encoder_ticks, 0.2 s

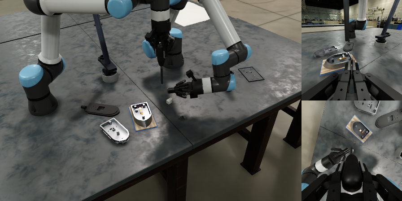R joints 43 20 68 88 90 108, 433 114 337, 0 -1 -100, -91 -43 0, 35. L joints -7 30 105 60 44 12, 453 158 120, -57 -80 -18, -82 58 1, 2. Camera 1306 -401 865, -70 36 -62, 49 87 -5
2540,2275,2822,3049,3074,3278,35,1968,2384,3238,2726,2546,2185,2

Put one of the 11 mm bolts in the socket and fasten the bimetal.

2540,2274,2850,3078,3074,3278,0,1985,2378,3259,2743,2521,2183,0
